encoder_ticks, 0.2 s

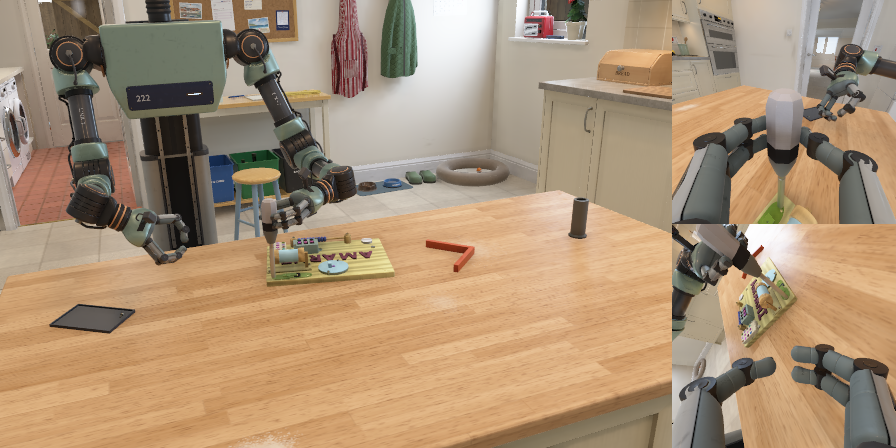R joints 16 -2 84 54 -96 57, 501 -31 107, -1 82 -57, 65 -42 -63, 14, tips 0 -16 130, 12 15 131, -12 15 131. L joints 7 20 83 101 -68 4, 554 165 165, 42 -90 -15, -91 -42 0, 27, tips 0 22 144, 12 -23 146, -12 -22 146. Torso joints 731. Base. Camera 1845 -94 617, -89 29 -34, 32 95 -4
2225,2025,3000,2663,959,2700,14,0,-16,130,12,15,131,-12,15,131,2132,2281,2987,3198,1277,2092,27,0,22,144,12,-23,146,-12,-22,146,731,0,0,2048

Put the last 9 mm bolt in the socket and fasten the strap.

2225,2025,3001,2663,959,2700,14,0,-16,130,12,15,131,-12,15,131,2119,2281,3004,3197,1296,2099,13,0,-9,128,12,2,137,-12,2,137,731,0,0,2048
